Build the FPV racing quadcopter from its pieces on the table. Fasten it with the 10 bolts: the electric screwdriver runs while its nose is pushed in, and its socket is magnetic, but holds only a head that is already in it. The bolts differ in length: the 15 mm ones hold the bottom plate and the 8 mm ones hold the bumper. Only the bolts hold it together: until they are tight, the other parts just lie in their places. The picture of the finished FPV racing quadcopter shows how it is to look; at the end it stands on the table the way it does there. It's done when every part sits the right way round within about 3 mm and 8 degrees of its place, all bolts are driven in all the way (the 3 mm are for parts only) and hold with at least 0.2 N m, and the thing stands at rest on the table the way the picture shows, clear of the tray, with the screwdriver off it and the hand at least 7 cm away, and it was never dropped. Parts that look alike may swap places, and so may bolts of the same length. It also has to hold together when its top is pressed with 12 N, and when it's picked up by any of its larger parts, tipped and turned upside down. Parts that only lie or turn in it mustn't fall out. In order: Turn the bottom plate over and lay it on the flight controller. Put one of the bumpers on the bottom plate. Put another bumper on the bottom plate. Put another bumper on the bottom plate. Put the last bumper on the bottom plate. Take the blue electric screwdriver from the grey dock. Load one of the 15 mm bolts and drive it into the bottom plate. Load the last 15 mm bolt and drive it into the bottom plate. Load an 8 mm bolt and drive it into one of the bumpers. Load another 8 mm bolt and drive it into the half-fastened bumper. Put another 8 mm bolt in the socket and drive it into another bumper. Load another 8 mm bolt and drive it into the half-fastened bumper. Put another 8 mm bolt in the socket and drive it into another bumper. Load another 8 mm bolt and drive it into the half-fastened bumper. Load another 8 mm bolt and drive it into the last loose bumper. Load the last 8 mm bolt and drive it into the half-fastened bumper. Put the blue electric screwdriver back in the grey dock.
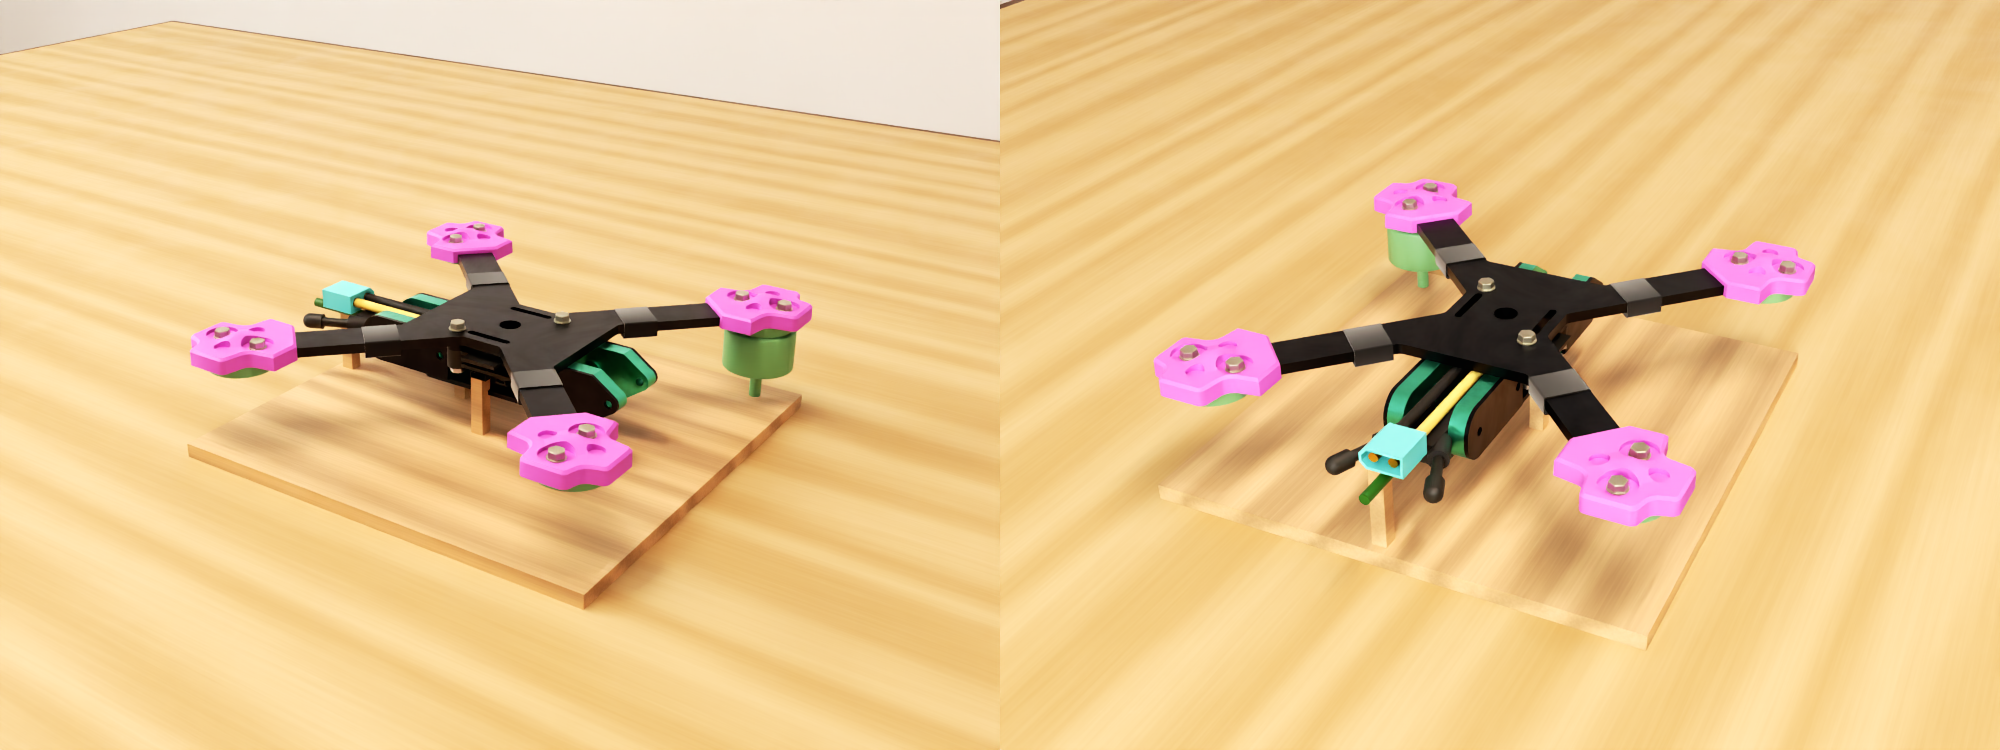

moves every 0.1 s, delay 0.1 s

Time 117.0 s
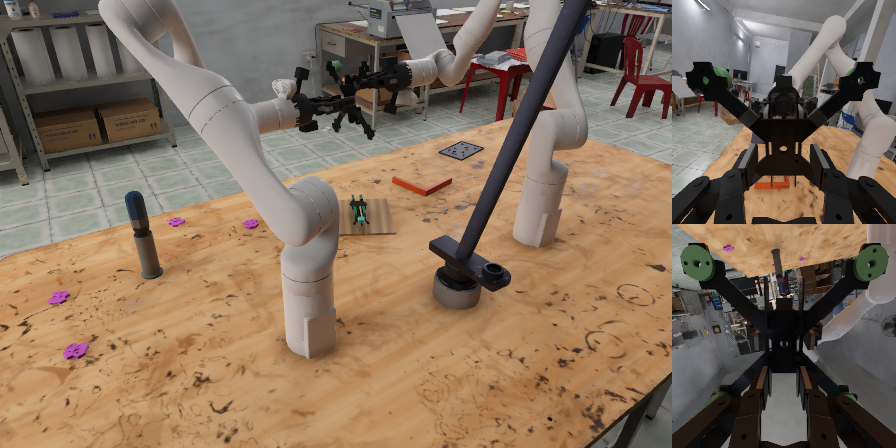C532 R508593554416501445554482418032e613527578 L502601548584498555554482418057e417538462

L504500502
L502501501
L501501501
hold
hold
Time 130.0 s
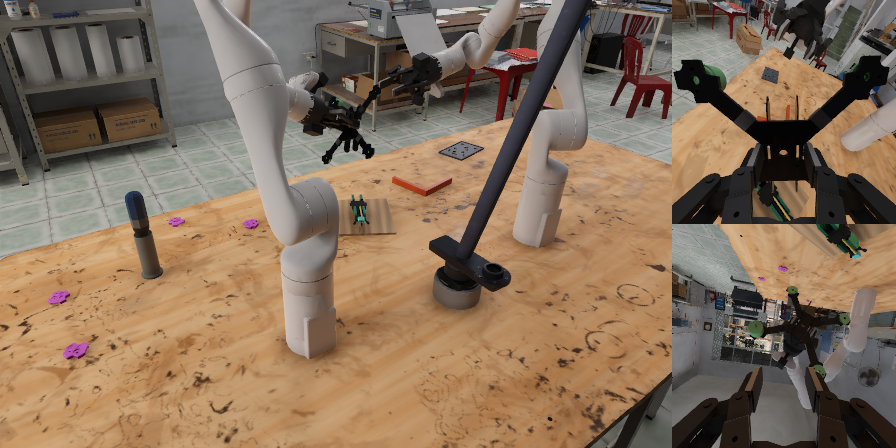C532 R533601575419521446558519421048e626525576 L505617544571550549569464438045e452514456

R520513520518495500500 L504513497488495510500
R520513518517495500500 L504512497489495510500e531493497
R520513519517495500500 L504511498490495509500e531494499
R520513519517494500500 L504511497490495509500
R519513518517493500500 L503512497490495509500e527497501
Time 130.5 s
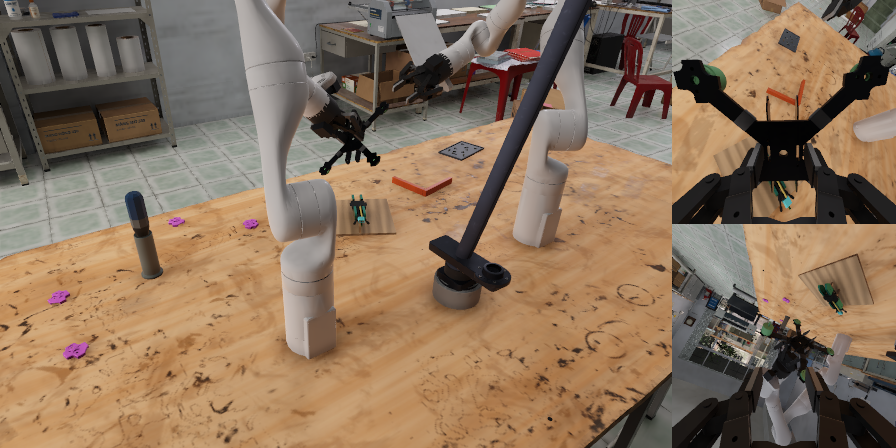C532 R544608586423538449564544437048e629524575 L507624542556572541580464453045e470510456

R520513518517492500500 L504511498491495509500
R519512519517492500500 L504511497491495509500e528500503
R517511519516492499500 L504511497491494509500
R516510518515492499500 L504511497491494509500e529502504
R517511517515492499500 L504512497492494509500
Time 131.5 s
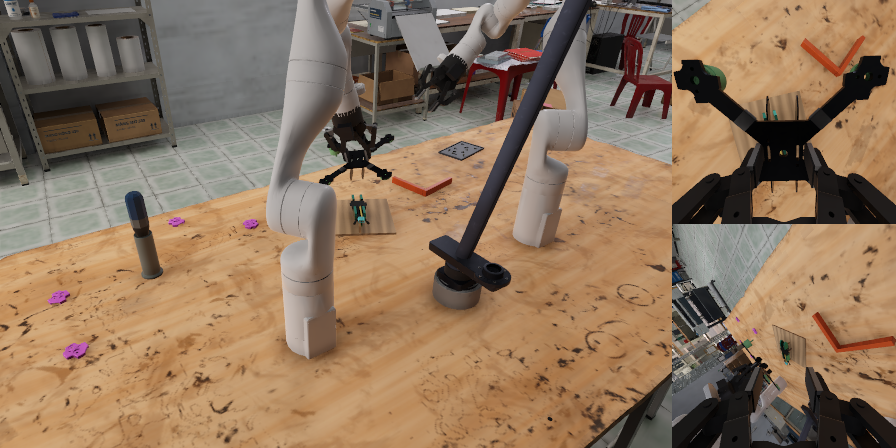C532 R564621606438566458575566494048e632526576 L510637539521595521597482482045e500512461

R526517524518485497486 L505516495489490514500e556523511
R530520529520482496500 L504519496490491515500
R532521533522479496486 L504521497491492514500
R534521533522477495500 L503521497493493512500
R535520531521476494500 L503520497495495509500
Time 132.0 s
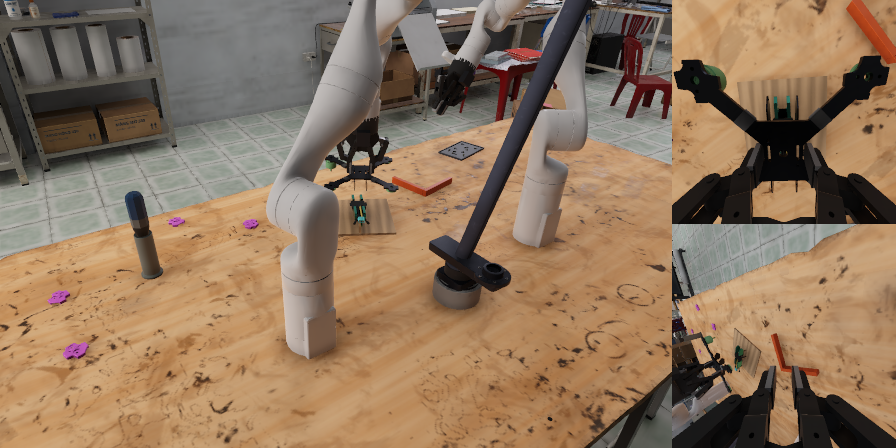C532 R578631621453582468572557539008e634529579 L512646537495600505600505500045e525523468

R534520530519476493500 L502519498497497505500
R533519531517476493500 L501516499
R531519533516475492500 L500513500
R532520534516475491500 L500510500500500500500
R532521533515474490500 L500507499
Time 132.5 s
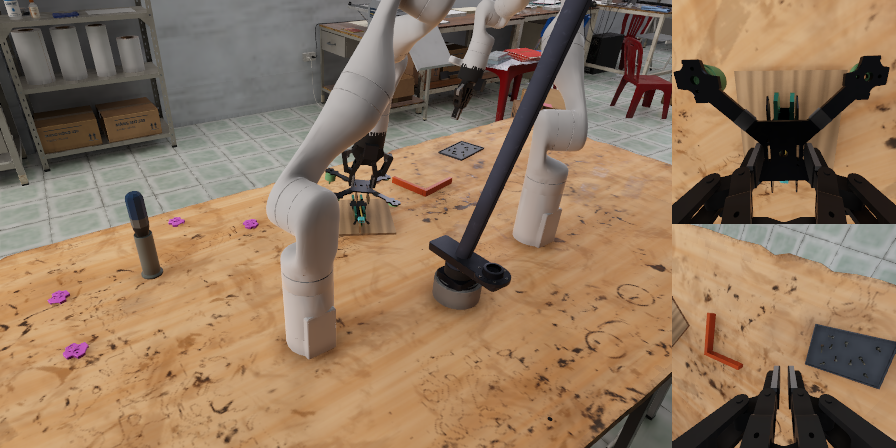C532 R596642638474595481548530582009e634533584 L513655537486599499599514505045e533531473

R532522532513475490500 L500503500
R527521529511477491500 L499502500
R524520524509481491500
R518518518506485493500
R513516512504490495500
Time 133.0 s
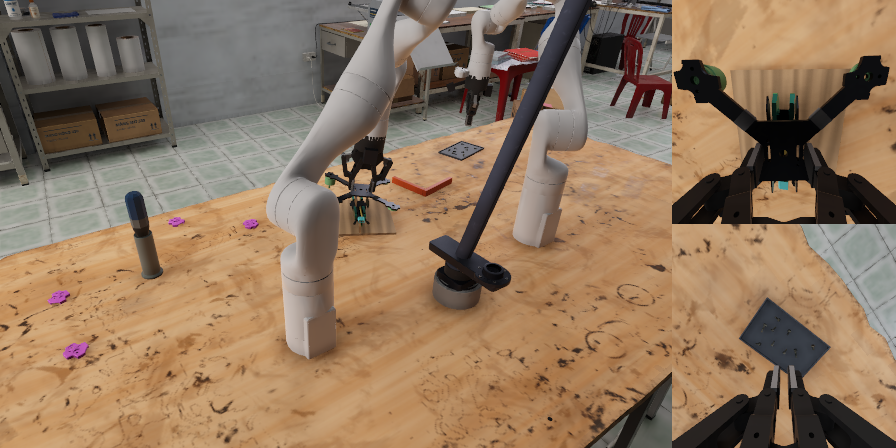C532 R612653654494600496511505599009e634538589 L513657536486599499599514505045e534532474

R508514507503494497500
R503510503
R501506500
R500504499
R500502499
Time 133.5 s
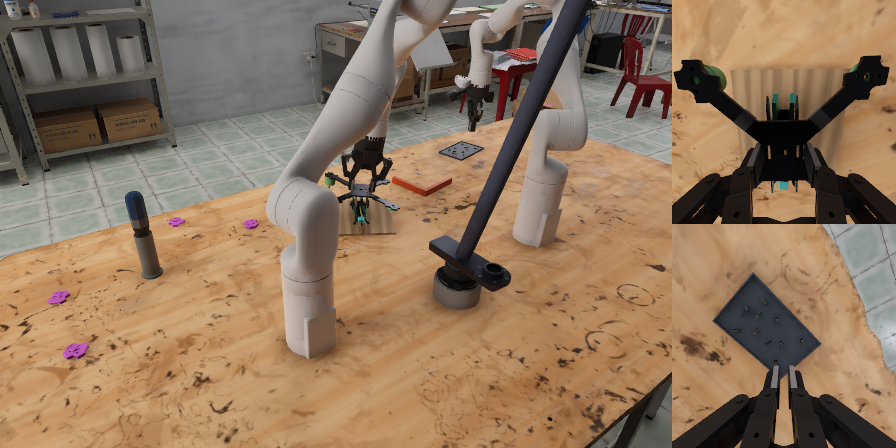C532 R616659658499600500500500600009e634541591 L513657536486599499599514505045e534532474

hold
hold
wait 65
L500500500
L500502499
L500505499500501500500
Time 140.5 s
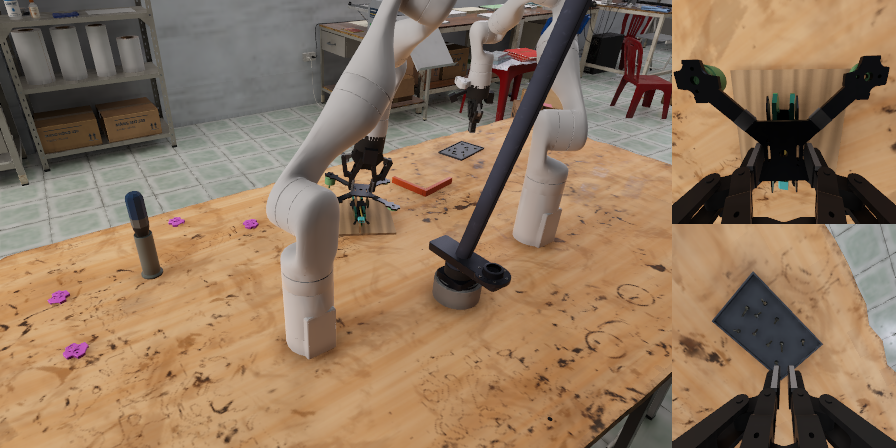C532 R616660658499600500500500600009e634541591 L513657536486599499599514505045e534532474

L500506499
L499505499500501500500
L499505499500501500500
L499505499e504503501
L500504499
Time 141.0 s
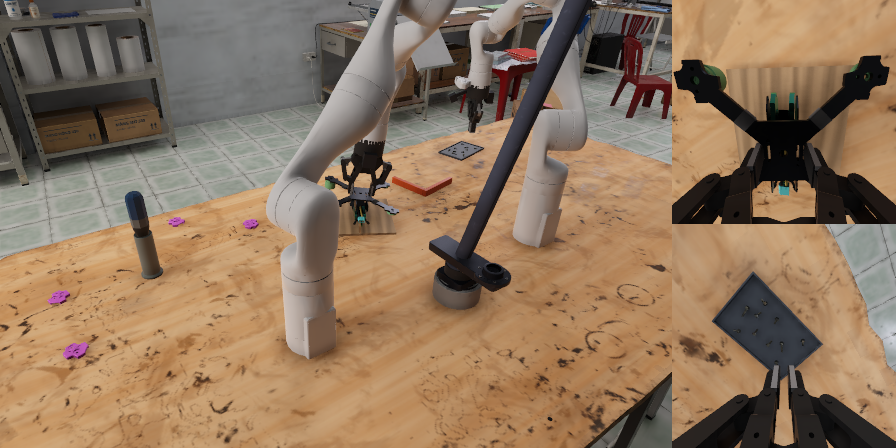C532 R616660658499600500500500600009e634541591 L513660536486599499599514503045e534533475

L500501499
L499500500
L497499500
hold
L497500500500500499500
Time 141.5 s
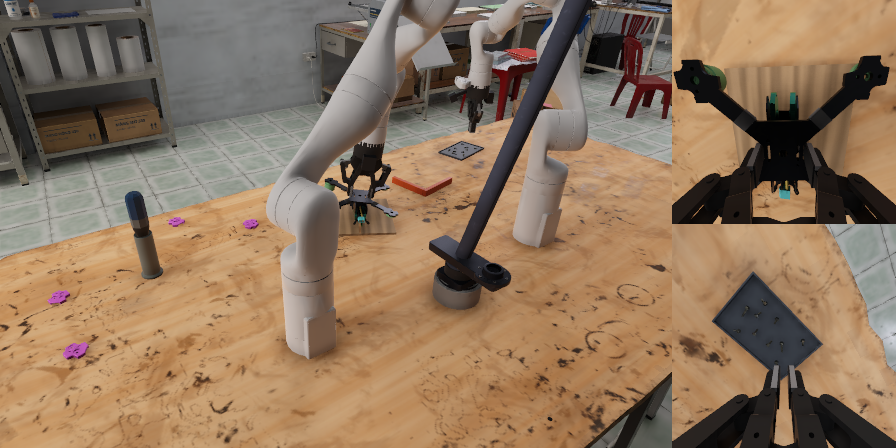C532 R616660658499600500500500600009e634541591 L512661536486599499599514503045e535534475

hold
L497501500500500498500
L498501500500500497500
L498500500500500496500
L498500500501500496500
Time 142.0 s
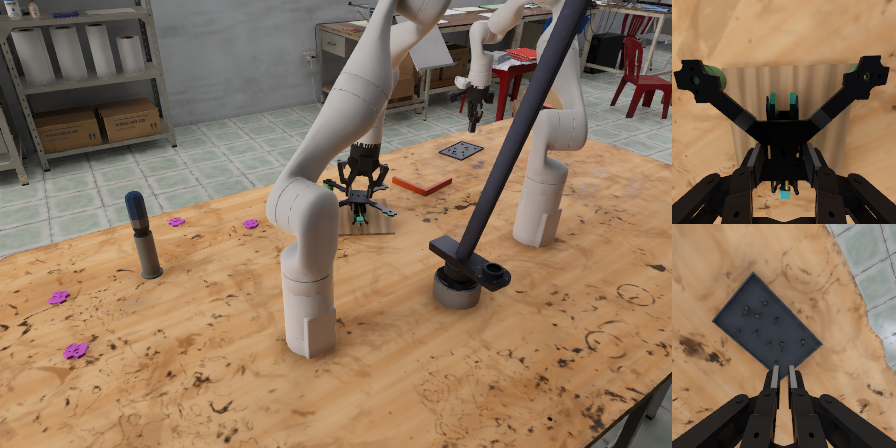C532 R616660658499600500500500600009e634541591 L511661536490599499599510503045e532532476

L498500499502500497500
L498500499503500498500
L499500499505500498500
L499501499506501498500
L499500499506501499500
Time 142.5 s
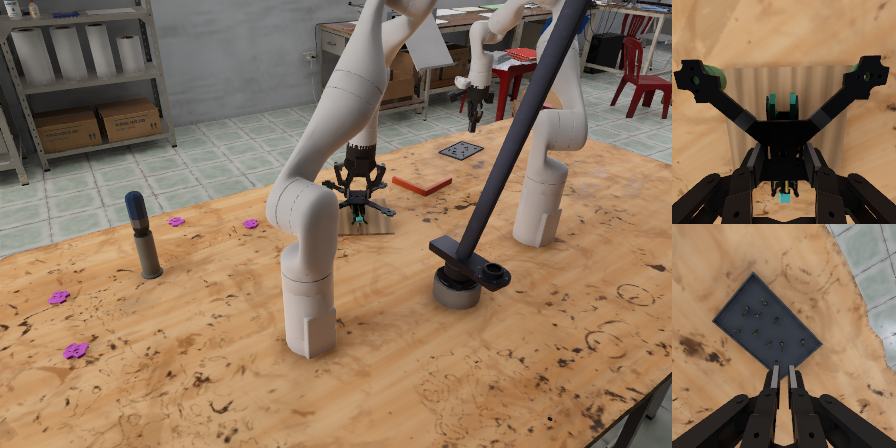C532 R616660658499600500500500600009e634541591 L510662535496600504600504503045e527529475

L499500499506500499500
L500500498505500499500
L500500499503500499500
L500500501502500499500
L500500503
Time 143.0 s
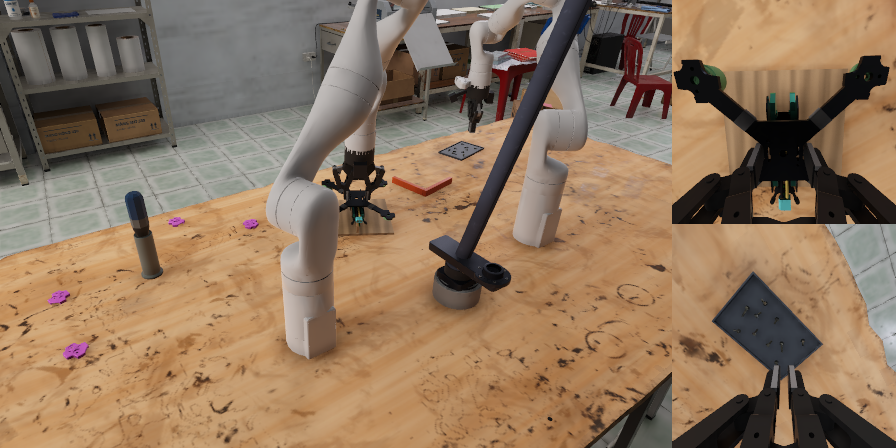C532 R616660658499600500500500600009e634541591 L510662535498599513600502503045e524525472

L500501502499500499500
L500501503498500499500
L500501503497500499500
L500501503497500500500
L500502502496500500500
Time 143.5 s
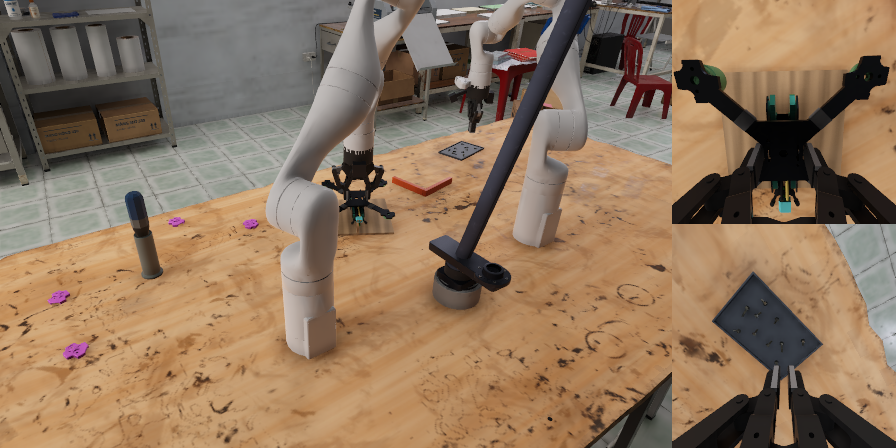C532 R616660658499600500500500600009e634541591 L510663536500599511600500502045e523526474

L499502502496500500500
L499502502496500500500
L500502502496500500500
L500502501496500500500
L500503501497500500500
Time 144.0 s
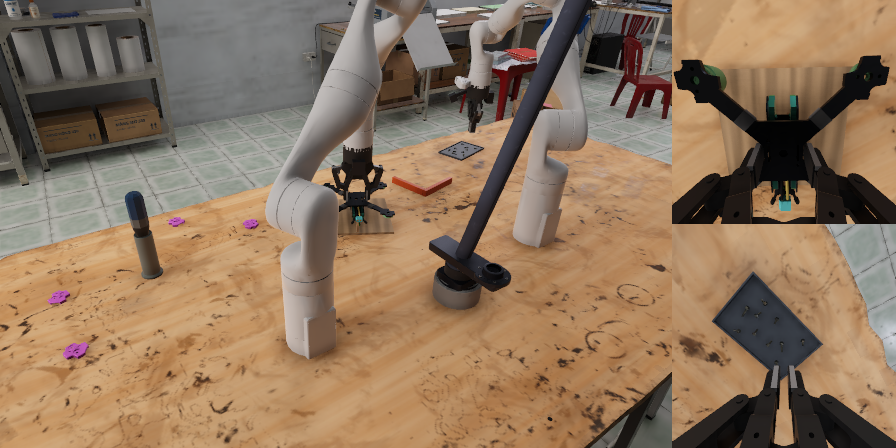C532 R616660658499600500500500600009e634541591 L510664537500600503600500503045e523530479

L500504500
L501504500500500500500
L501502500
L500502500
L500502500
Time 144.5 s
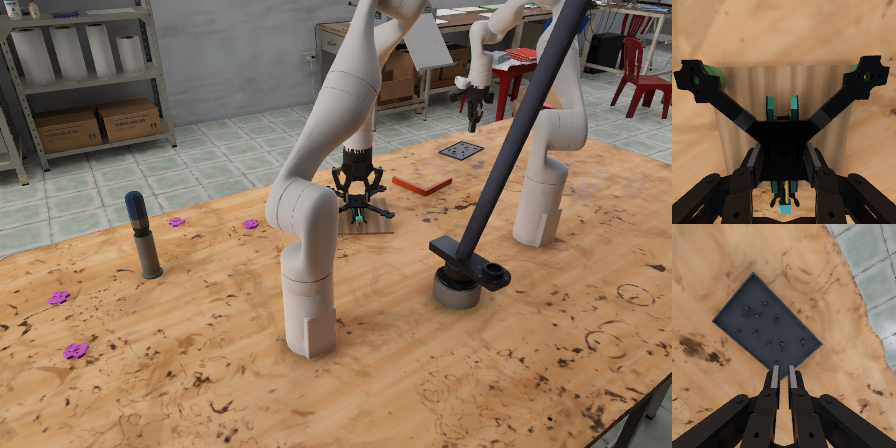C532 R616660658499600500500500600009e634541591 L510666537500600500600500503045e524532481

L500503499
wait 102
L500503499499500500514
hold
L500503499500500500513
L500503499
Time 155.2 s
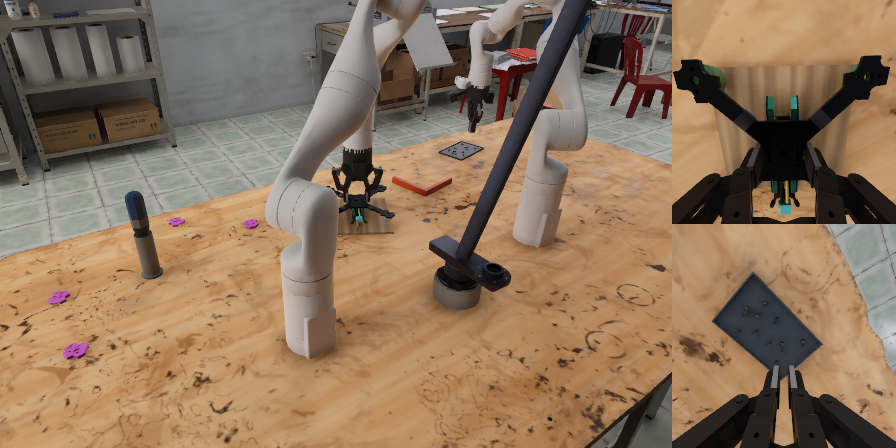C532 R616660658499600500500500600009e634541591 L510666537500600500600500503047e523532481

hold
L501497500
L500494500
L498490500
L495486500500498500500
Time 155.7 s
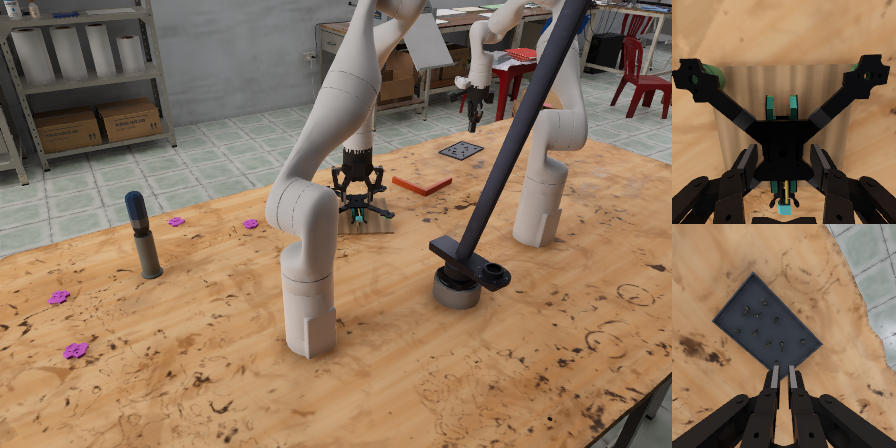C532 R616660658499600500500500600009e633541591 L510665537500600500600500503058e523531481

L491480501500496500500
L486476502499494500500e496492492
L479471503499492500500
L474469503500490500500
L466467504500487501500
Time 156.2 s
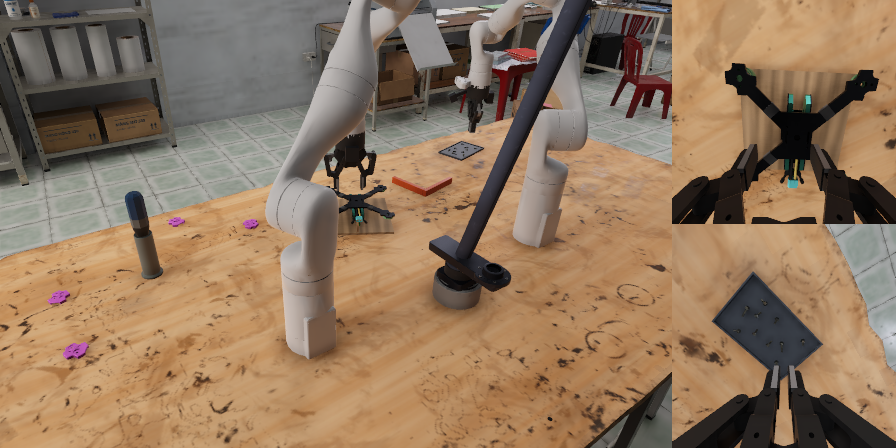C532 R616660658499600500500500600009e634541591 L504654537500600500599500511058e520527477

L462467504499485500500
L459468503500484500500
L457472502500484500500
L458477504499484500500e487499506
L456482505499485500500
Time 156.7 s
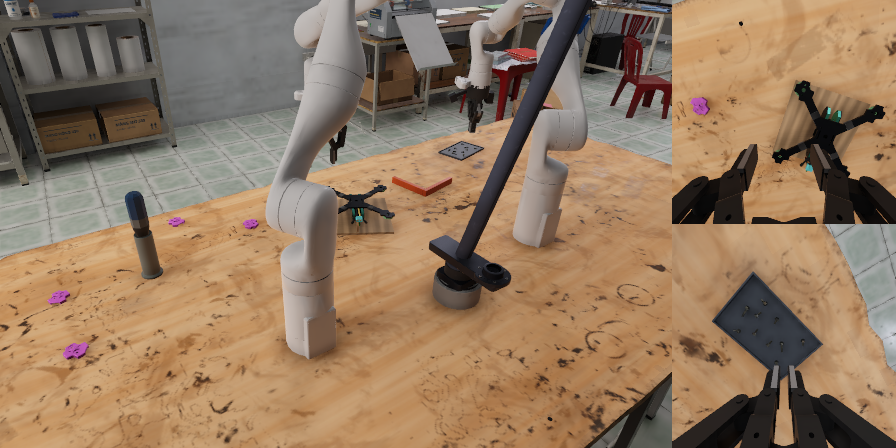C532 R616660658499600500500500600009e634541591 L484637539500600501593500537058e511521474

L455489505499485500500
L451494505500484500500
L450498505500484500500
L447500504500484500500
L448502502500484500500e478513522
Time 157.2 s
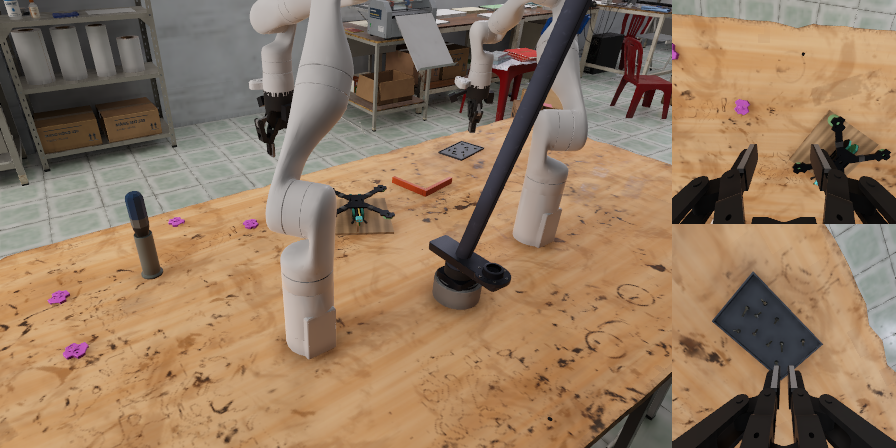C532 R616660658499600500500500600009e633541591 L459631541500600500578500562058e502524481

L448502499500484500503
L450501495500484500500
L449501492500485501497
L450500489500485500500
L449498486500484500493e473508510
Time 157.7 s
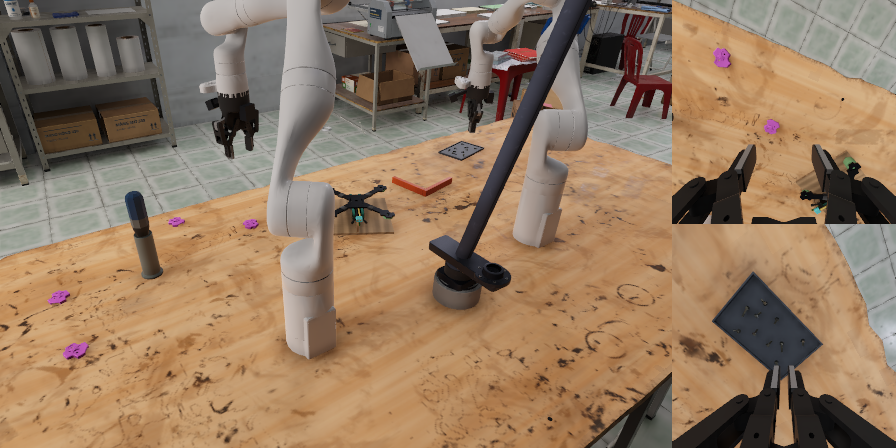C532 R616660658499600500500500600009e633541591 L432632539500600499557500582061e488529490

L450497482500483500500
L454499478500484500500
L456500473501484501500
L460501471501484500500
L463500468500484500500e479503499
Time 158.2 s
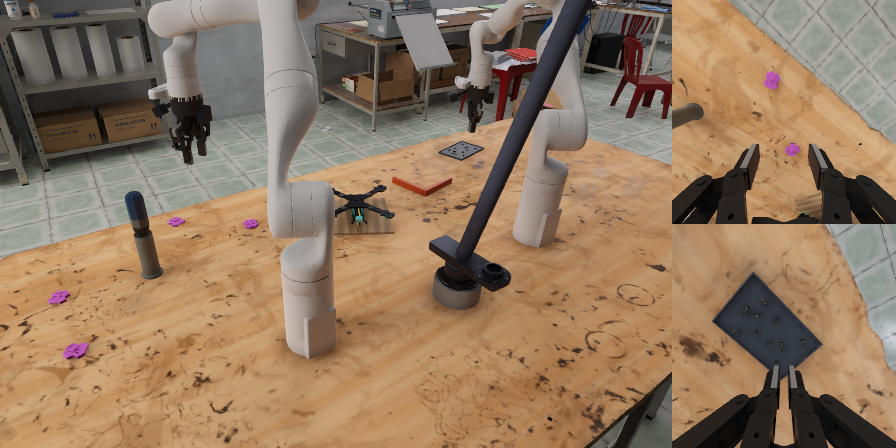C532 R616660658499600500500500600009e634541591 L406631528500600500529500596054e473532493

L463499464500484500500
L467501462500485500500
L469501461500485500500
L469500461500485500500
L467500459500484501500e477503496
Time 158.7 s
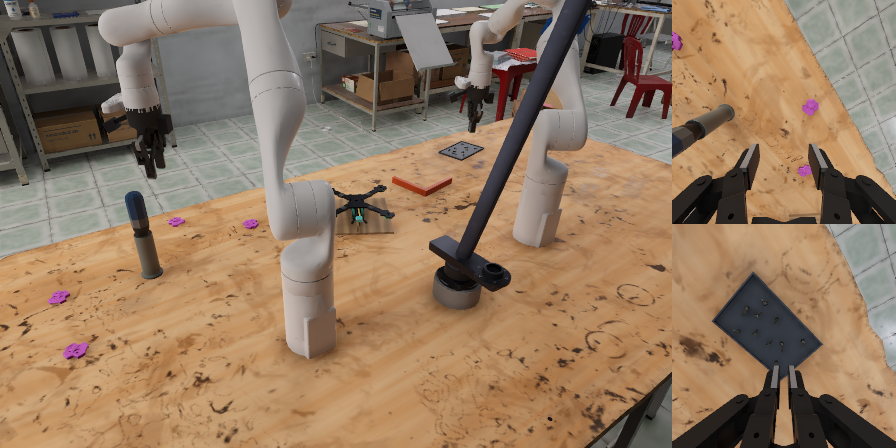C532 R616660658499600500500500600009e634541591 L388632509501600500501500600054e461533490

L468499458500484501500
L471500459499484500500
L471502459499484500500
L472507461500484500500
L474512464500485500500e473511496
